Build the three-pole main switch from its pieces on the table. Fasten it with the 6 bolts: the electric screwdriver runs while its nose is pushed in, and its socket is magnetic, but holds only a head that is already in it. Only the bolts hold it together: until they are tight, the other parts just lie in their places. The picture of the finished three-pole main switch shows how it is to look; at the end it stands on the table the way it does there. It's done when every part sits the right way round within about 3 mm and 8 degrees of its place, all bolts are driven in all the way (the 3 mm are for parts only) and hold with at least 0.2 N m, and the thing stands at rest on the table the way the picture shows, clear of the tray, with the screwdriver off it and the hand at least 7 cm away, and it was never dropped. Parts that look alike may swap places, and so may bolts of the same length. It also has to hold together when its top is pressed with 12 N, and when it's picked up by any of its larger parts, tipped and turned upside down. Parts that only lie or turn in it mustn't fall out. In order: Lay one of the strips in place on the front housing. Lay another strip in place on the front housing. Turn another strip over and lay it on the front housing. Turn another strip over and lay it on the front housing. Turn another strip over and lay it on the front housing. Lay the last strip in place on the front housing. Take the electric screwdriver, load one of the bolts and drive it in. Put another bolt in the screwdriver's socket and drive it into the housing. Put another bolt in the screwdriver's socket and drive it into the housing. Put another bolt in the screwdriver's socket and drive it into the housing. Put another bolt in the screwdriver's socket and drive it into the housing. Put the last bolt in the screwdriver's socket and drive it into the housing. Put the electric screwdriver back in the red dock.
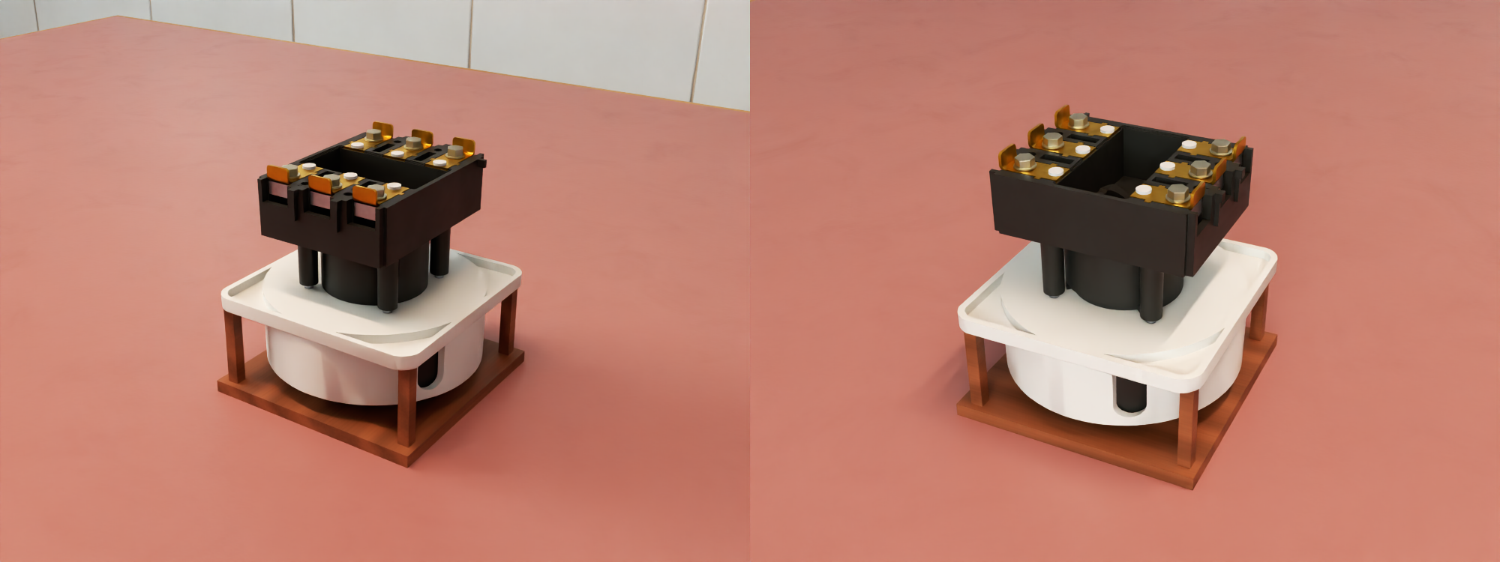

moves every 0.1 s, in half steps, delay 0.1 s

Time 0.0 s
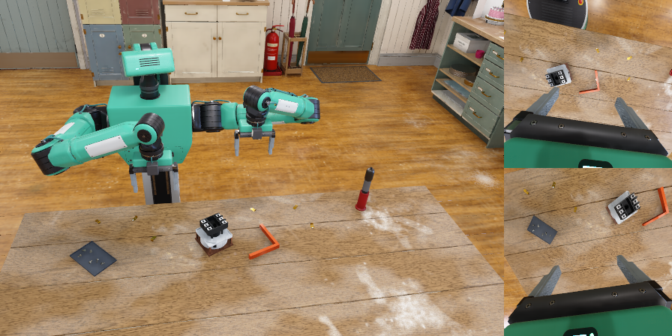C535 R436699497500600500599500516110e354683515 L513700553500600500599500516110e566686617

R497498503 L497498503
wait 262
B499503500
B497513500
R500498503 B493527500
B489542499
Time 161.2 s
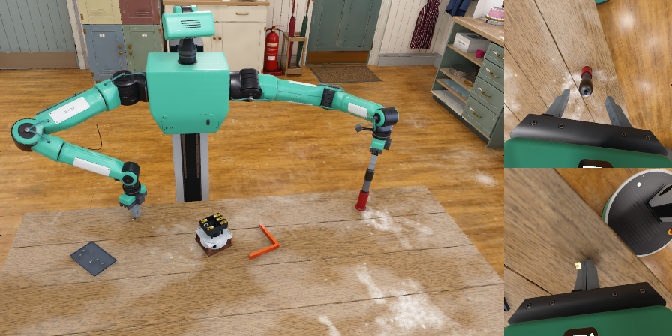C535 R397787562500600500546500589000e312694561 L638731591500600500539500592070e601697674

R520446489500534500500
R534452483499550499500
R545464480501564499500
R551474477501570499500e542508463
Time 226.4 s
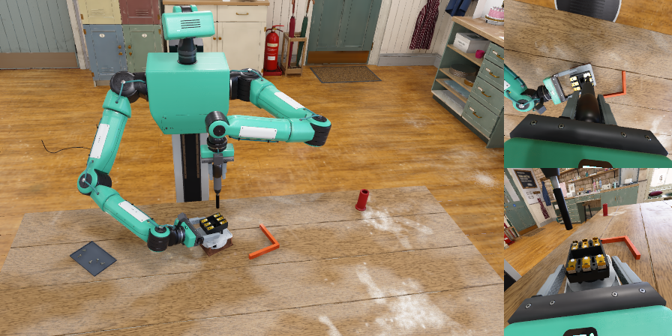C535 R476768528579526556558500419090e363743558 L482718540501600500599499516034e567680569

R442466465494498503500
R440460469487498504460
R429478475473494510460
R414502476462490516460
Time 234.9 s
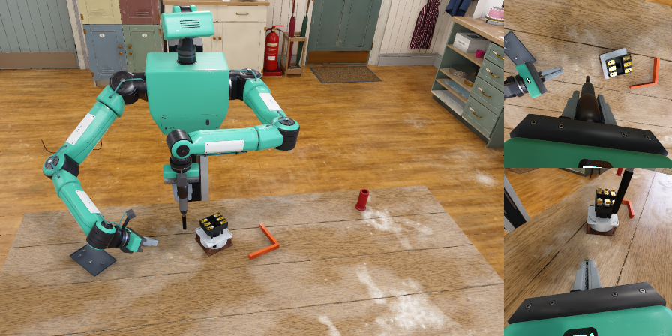C535 R431768508567557548567480429003e338727556 L454721513500600501599500516034e538676553

R584482515545512480500
R571484517537510486500
R558486521525506491500
R543488522513502496500
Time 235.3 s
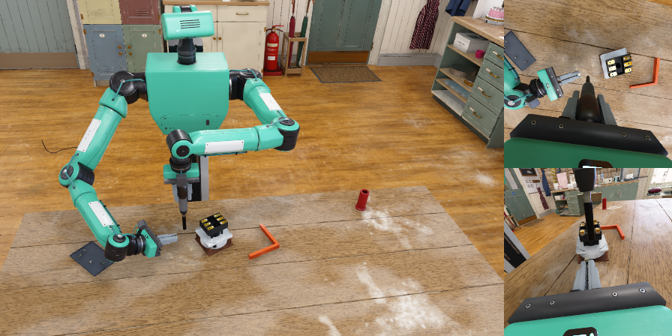C535 R448765511578530555559496419003e350735555 L454721513500600501599500516034e538676553

R531490520506502497500
R517494514
hold
hold
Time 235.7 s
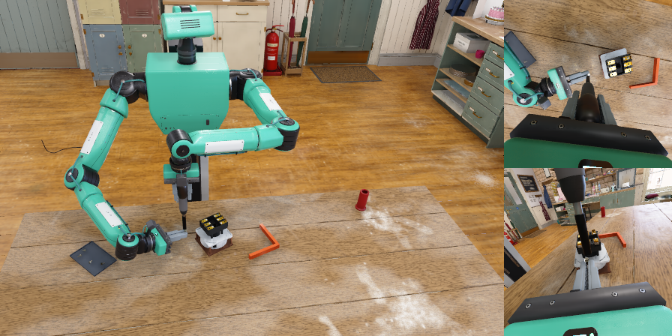C535 R455763515580524556557500418003e353737556 L454721513500600501599500516034e538676553

hold
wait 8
R500494497
R500490492497498500500
R499486490
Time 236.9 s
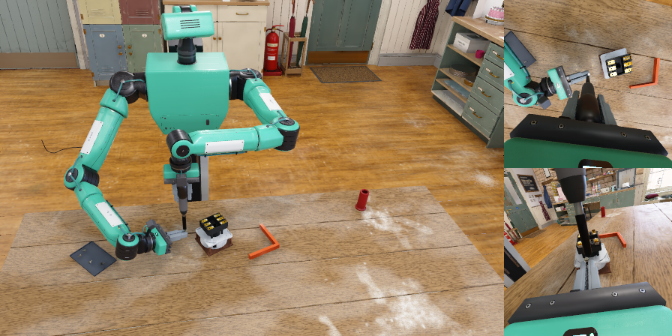C535 R455763514580524556557500418003e353737556 L454721513500600501599500516034e538676553

R499486496
R500484500
R501484501
R501484501
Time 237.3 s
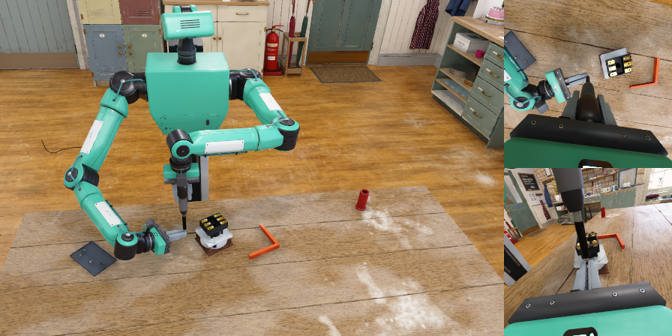C535 R454760513579525556558500419003e353736555 L454721513500600501599500516034e538676553

R501486501
R500486500
hold
R501492501501500499500
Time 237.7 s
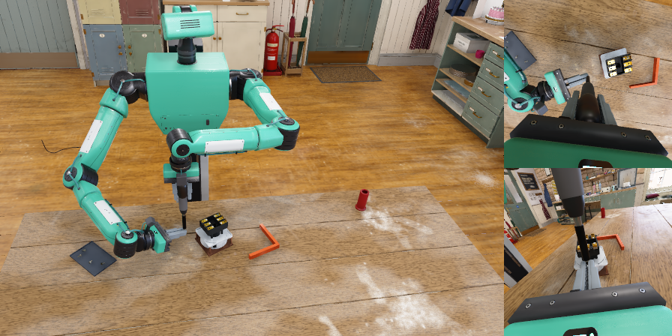C535 R454758513579525556558500419003e353735554 L454720513500600500599500516034e538675553

R503492503
R501490501506500491500
R500490503510500484500
R501490501513500482500
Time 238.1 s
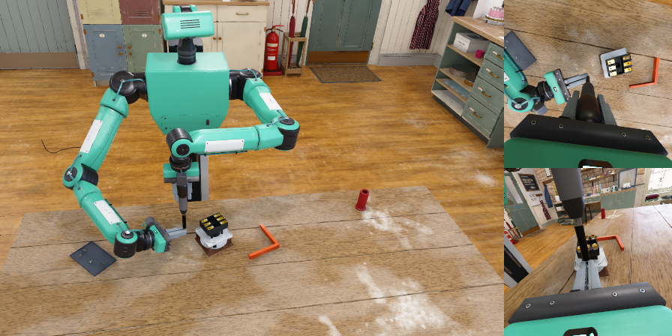C535 R454758513579523556558500419003e353735554 L454720513500600500599500516034e538675553

R504490501513500482500
R503492503510500487500
hold
R501500504
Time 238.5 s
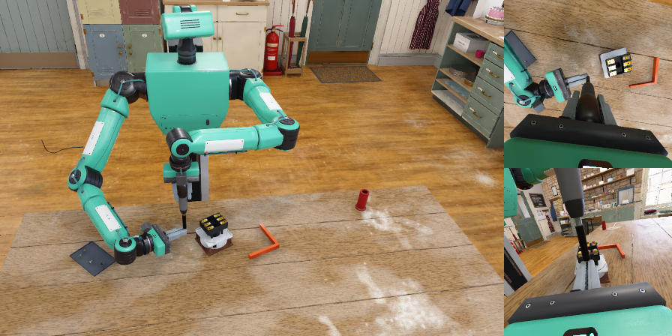C535 R455757512581510558558500419003e356739556 L454720512500600500599500516034e538675553

R500508503
R500508503
hold
hold
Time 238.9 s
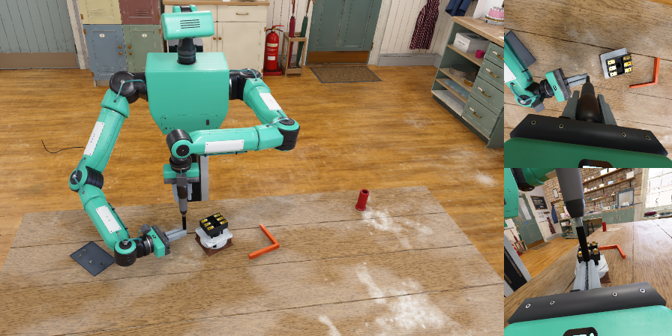C535 R455758513581508558558500419003e357739556 L454721513500600500599500516034e538676553

hold
hold
hold
hold
L501494504501500499500
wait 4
R501500501499500501540
R500500503499500501540
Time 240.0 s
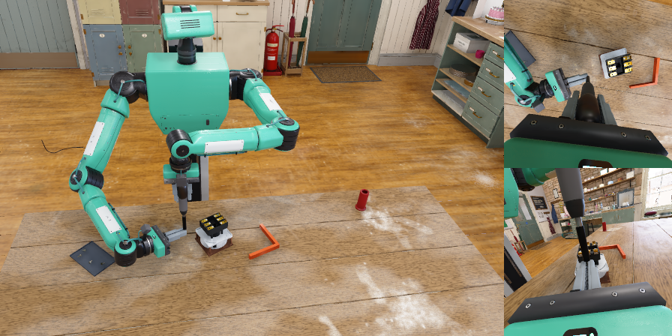C535 R455758513581508558558500419003e357739556 L454721513500600500599500516034e538676553

R500500503500500500540
R500498503500500500540
R501498501500500500540
R501498501499500501522
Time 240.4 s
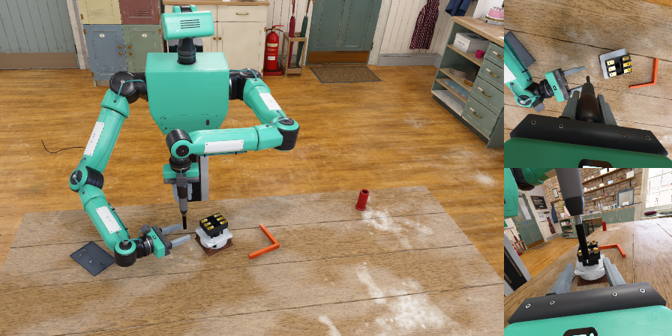C535 R454759513581509558558500419068e357739556 L454720513500600501599499516034e537676553

hold
R500496503500500500500
R504500507500500500500e501498493 L506496506
R513506513497500503500 L516494513e516496504
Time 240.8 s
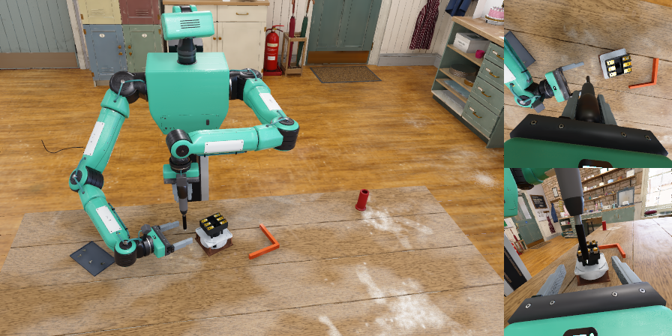C535 R454759513581509558558500419090e357739556 L454721513500600501599499516034e537676553

R526514520494500509500 L533492524
R541524532490500513500 L553490541
R551532539490500516500 L568492553
R555530541490500516500 L578494560
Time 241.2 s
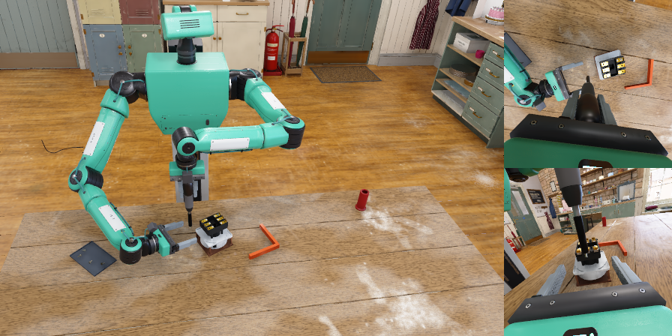C535 R459762516580515557558500419090e357739556 L460720517500600501599499516034e545675556

R551524539490500513500 L580496562
R547516538 L575498560
R544510535497500503500 L564498552500500497500
R545506534 L553502541
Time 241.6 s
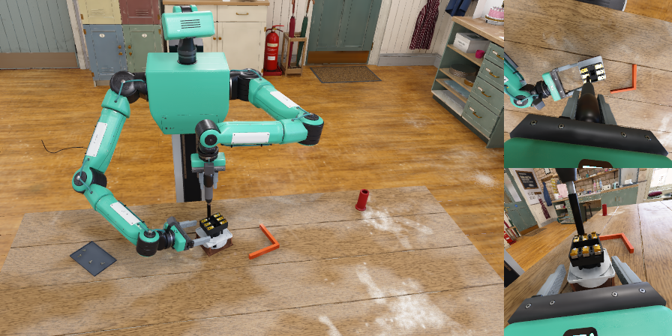C535 R470768524579526556558500419090e360741557 L476720529500600501599500516034e562676564

R540504528 L537506528
R530502524 L520514514
R517500517 L507512507
R506500508 L500506503
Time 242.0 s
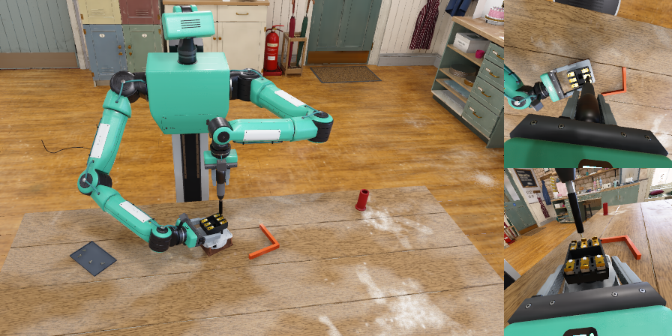C535 R479769530578526556558500419090e364743557 L485722535501600501599499516034e570677570

hold
hold
R499498501500502500460
R499498501500502500460
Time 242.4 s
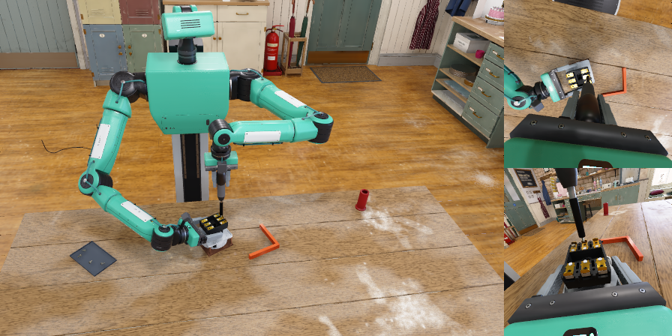C535 R480769531578526556558500419090e364743557 L485723536501600501599499516034e570678571

R499498501500500500460
R499498501500500500490
R499498501500500500490
R499498501500500500490
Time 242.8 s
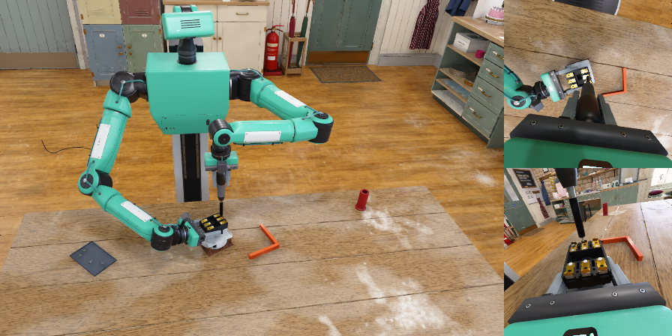C535 R480769531579526556558500418066e364743558 L485723536501600501599499516034e570678571

hold
hold
hold
hold
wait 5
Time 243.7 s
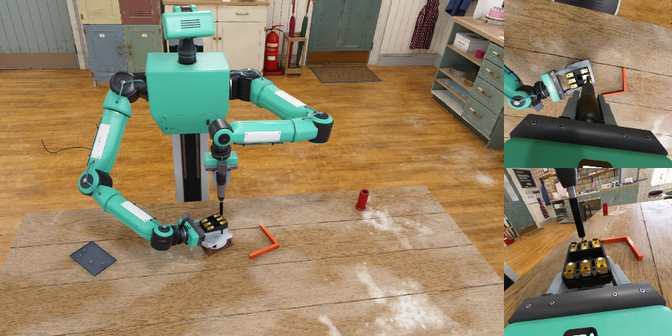C535 R480769531579526556558500418066e364743558 L485723536501600501599499516034e570678570

hold
hold
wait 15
L499500501
hold
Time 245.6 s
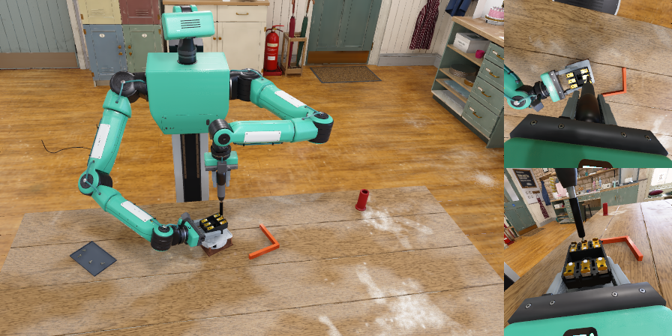C535 R480769531579526556558500418066e364743558 L485723536501600501599499516034e570678570

L497502500
L497502500
L497502500
L499500501
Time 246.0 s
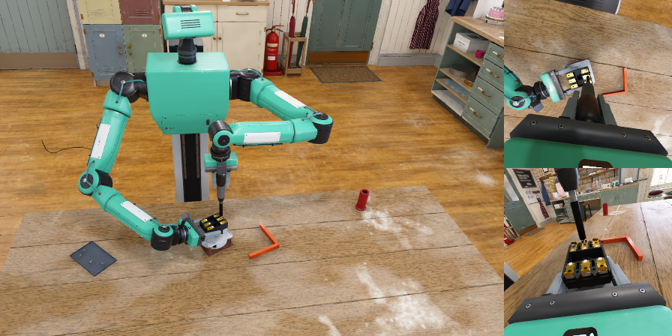C535 R480769531579526556558500418066e364743558 L485724535501600501599499516034e570678570

L499500501
L499500501
hold
hold
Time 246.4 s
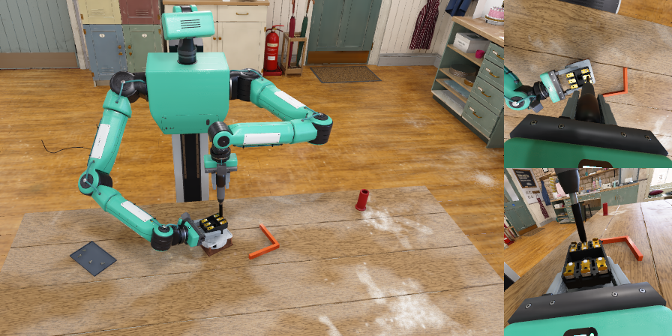C535 R480769531579526556558500418066e364743558 L485725535501600501599499516034e569679570

hold
hold
hold
L499498501
L499500501
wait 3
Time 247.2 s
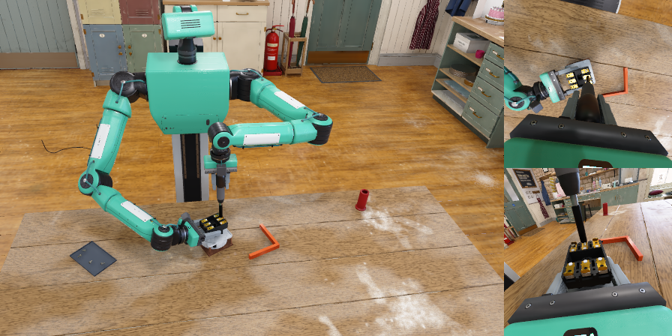C535 R480769531579526556558500418066e364743558 L485725535501600501599499516034e569679570

hold
Le497522500
L499498501
L500502503
L500504503
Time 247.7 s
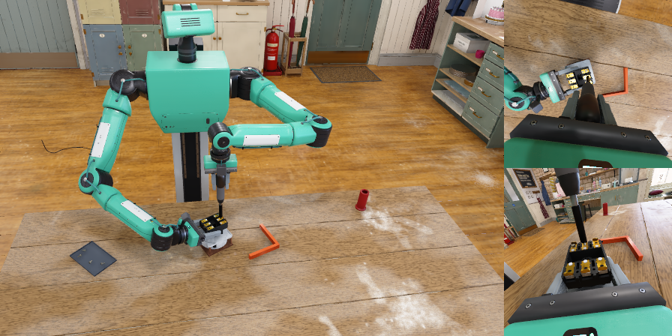C535 R480769531579526556558500418066e364742558 L485725535501600501599499516034e569682570

L499506501
L499506501
L497508503
hold
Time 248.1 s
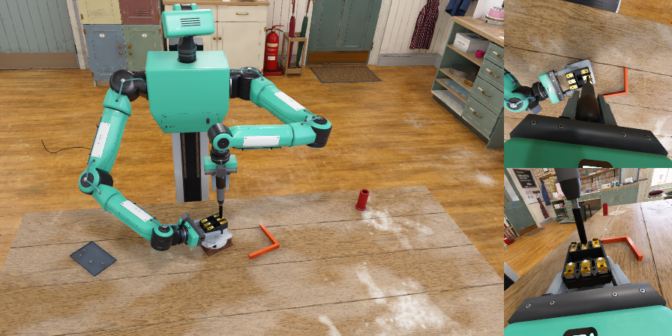C535 R480769531579526556558500418066e364742558 L485726535501600501599498516034e569682570

hold
L500506503
hold
hold
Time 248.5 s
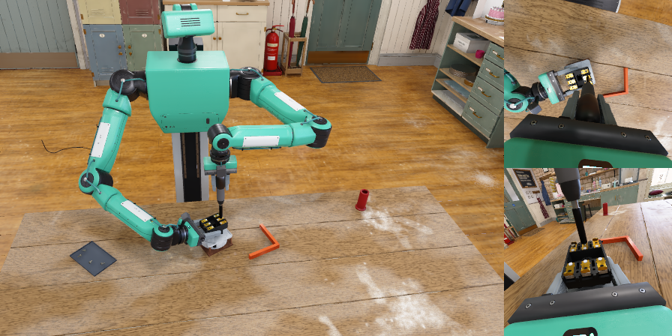C535 R480769531579526556558500418066e364742558 L485727535502600501599498516034e569683570

hold
L499506501
hold
hold
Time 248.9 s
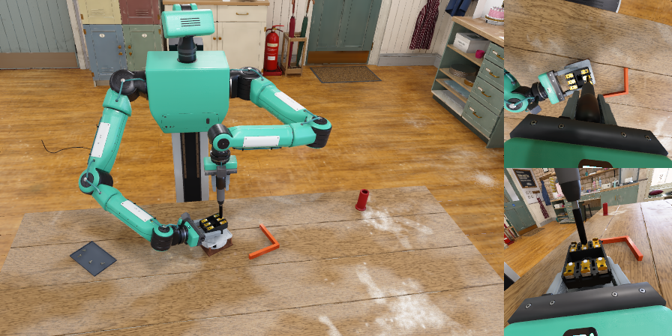C535 R480769531579526556558500418066e364742558 L485727535502600501599498516034e569683570

L499508504
hold
hold
hold
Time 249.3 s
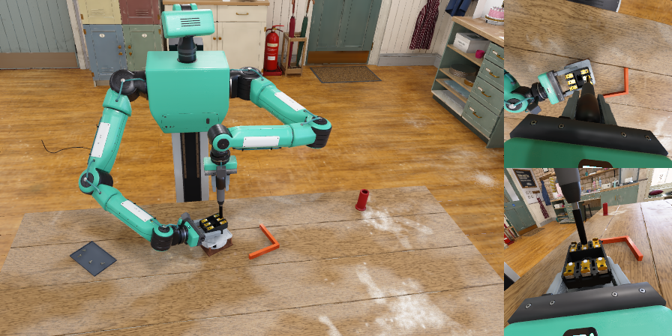C535 R480769531579526556558500418066e364742558 L485727535502600500599498516034e569683570

hold
L499506501
hold
hold
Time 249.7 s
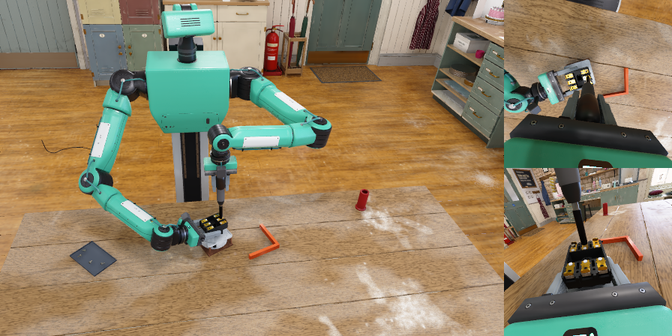C535 R480769531579526556558500418066e364742558 L485727535502600501599498516034e569683570

L500506503
hold
L499508504
hold
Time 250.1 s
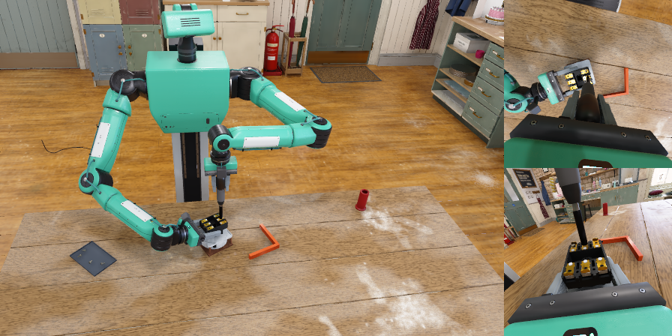C535 R480769531579526556558500418066e364742558 L485728535501600501599499516034e569683570

hold
hold
hold
L499506501
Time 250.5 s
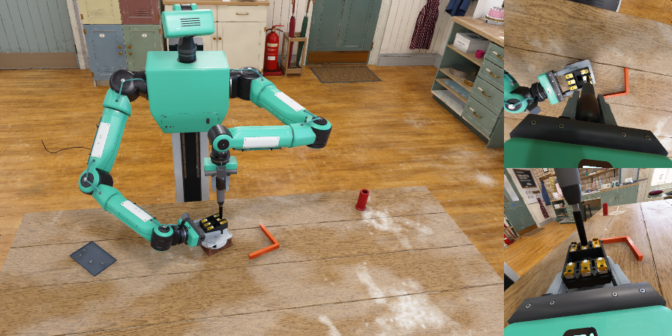C535 R480769531579526556558500418066e364742558 L485728535502600500599498516034e569683570

hold
hold
L499508504
hold
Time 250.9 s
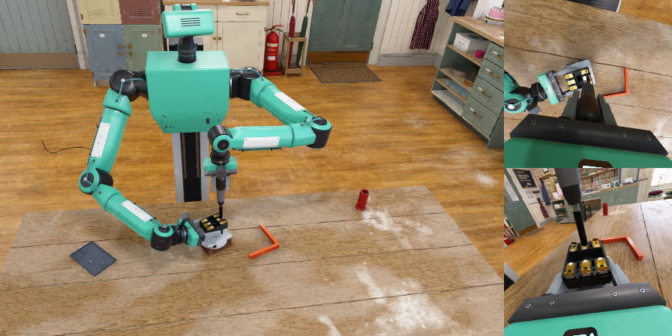C535 R480769531579526556558500418066e364742558 L485728535502600501599498516034e569683570

hold
L499506501
hold
hold
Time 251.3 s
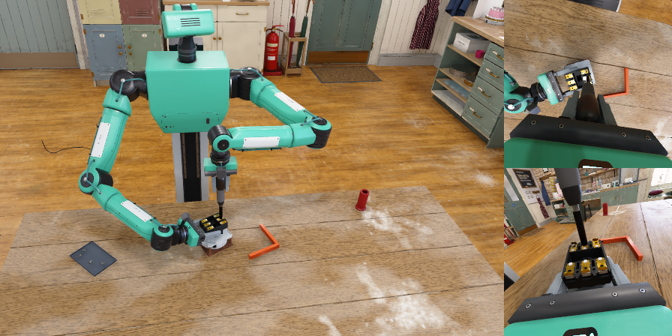C535 R480769531579526556558500418066e364742558 L485728535502600501599498516034e569683570

hold
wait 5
Le496544504
hold
L500508503
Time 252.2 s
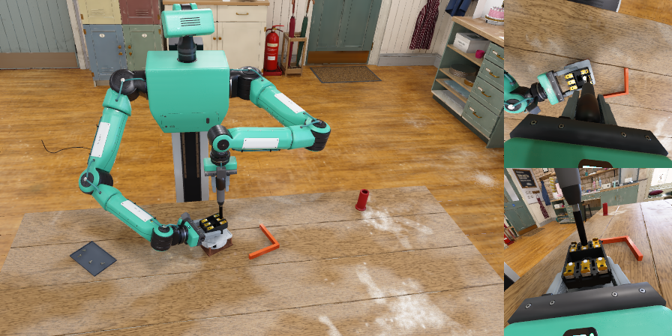C535 R480769531579526556558500418066e364742558 L485728535502600501599498516034e568686570

hold
hold
hold
hold
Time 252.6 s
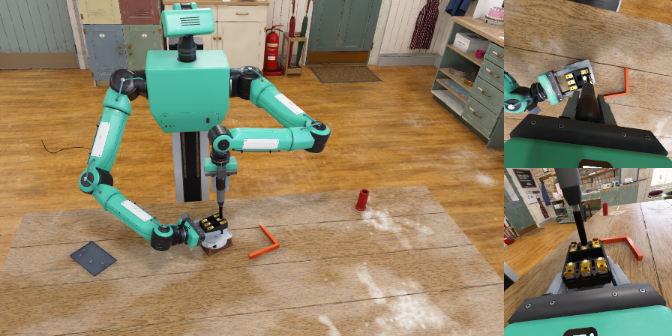C535 R480769531579526556558500418066e365741558 L485728535501600501599499516034e568688571

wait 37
L497504503
L499496504
L499488504
L500482503
L500472503e501482496
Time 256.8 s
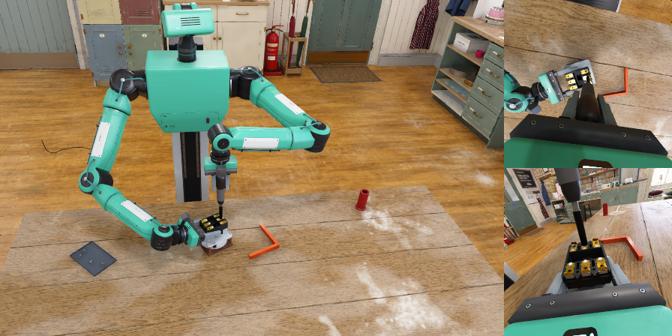C535 R480769531579526556558500418066e364741558 L485727535502600500599498516034e568688571

L499460504e504460496
L497460503e503454497
Re507494499 L499464501
R500498503500500500524 L500478503e500484497
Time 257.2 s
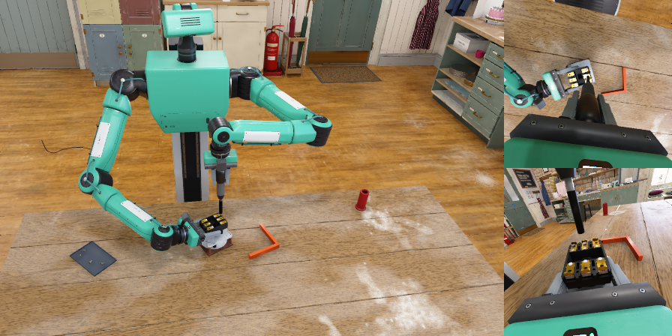C535 R480769531579526556558500418066e364742558 L485720535501600501599499516034e569681570

Re503506497 L500488503
hold
hold
hold
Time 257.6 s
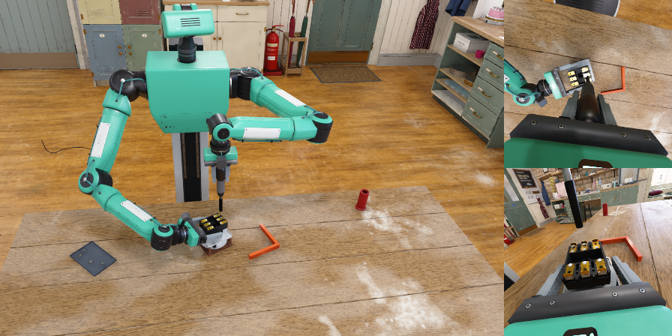C535 R480769531579526556558500418090e364742558 L485718535501600501599499516034e569677570

hold
R494496497
R483492492
R467486482
R453482471
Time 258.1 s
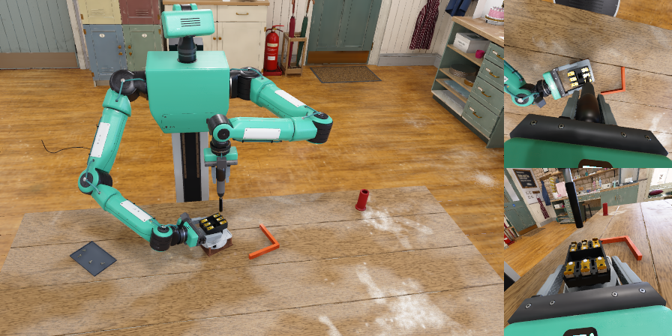C535 R478769530579526556558500418090e363741558 L485718535501600501599499516034e569678570

R446474466500500503500
R448460471501502507500
R443460478509506517460
R435480483517512537460
